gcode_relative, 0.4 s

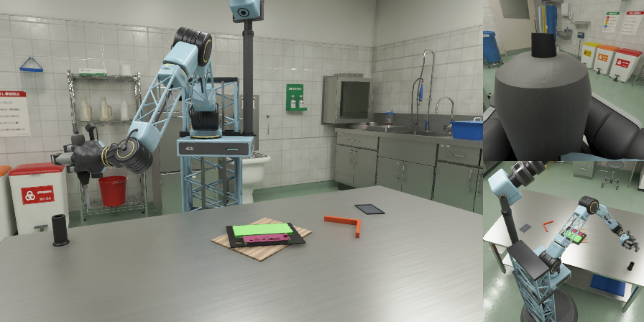R 710 -333 280, -24 -97 -7, -97 24 -2, 0, tips 0 0 168, 30 -38 65, 0 -18 99, -30 -37 65. Base. Camera 1651 323 444, -98 -9 -17, -9 100 0

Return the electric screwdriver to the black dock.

G91 G1 X-23.6 Y-81.0 Z5.5 A-4.0 B0.4 C-8.3 S0.0
